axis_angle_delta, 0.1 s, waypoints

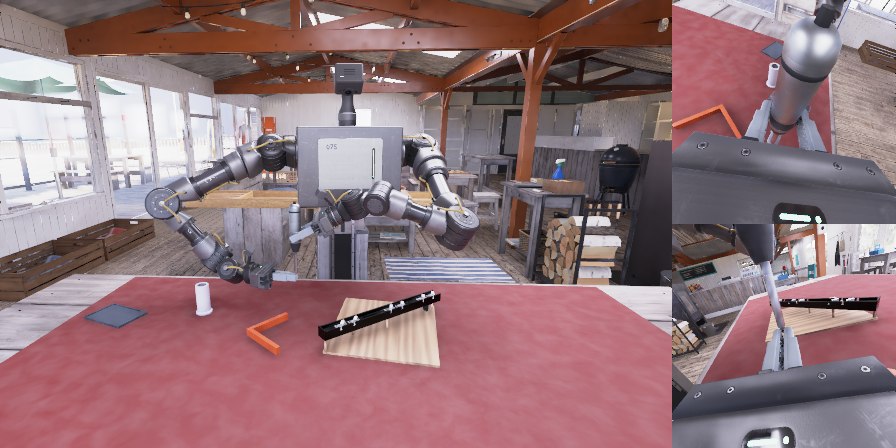R 282 -200 95, 34 94 -1, 94 -34 0, 3. L 286 -191 226, -8 -88 -46, -100 9 0, 35. Base. Camera 1359 -188 527, -96 11 -24, 11 99 0

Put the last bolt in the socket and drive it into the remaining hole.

right position: 0.0 0.1 0.0; rotation: 0.98 -0.20 0.08 0.4; gripper: 0.5
left position: 0.0 0.0 -0.2; rotation: 0.49 -0.85 0.20 0.5; gripper: 0.0
base: 0.0 0.0 0.0
